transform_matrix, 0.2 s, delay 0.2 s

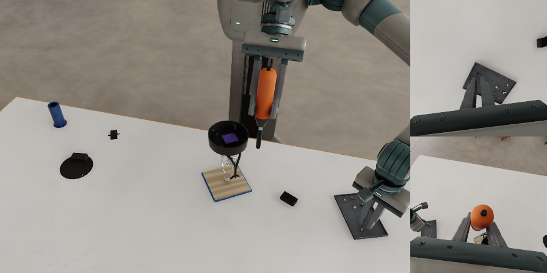R 650 89 1128, 57 0 -82, 0 -100 0, 36. L 634 405 797, -6 4 -100, -56 -83 0, 11. Base. Camera 1274 125 1626, -71 -19 -68, -26 97 -1
right matrix: 0.823 0.002 0.568 0.650 0.003 -1.000 0.000 0.089 0.568 0.001 -0.823 1.128; gripper: 0.036
left matrix: 0.829 -0.556 -0.061 0.634 -0.555 -0.831 0.037 0.405 -0.072 0.004 -0.997 0.797; gripper: 0.011
base: 0.000 0.000 0.000

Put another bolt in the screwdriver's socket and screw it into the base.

right matrix: 0.823 0.002 0.568 0.650 0.003 -1.000 0.000 0.089 0.568 0.002 -0.823 1.129; gripper: 0.026
left matrix: 0.828 -0.557 -0.062 0.633 -0.556 -0.830 0.039 0.404 -0.073 0.003 -0.997 0.779
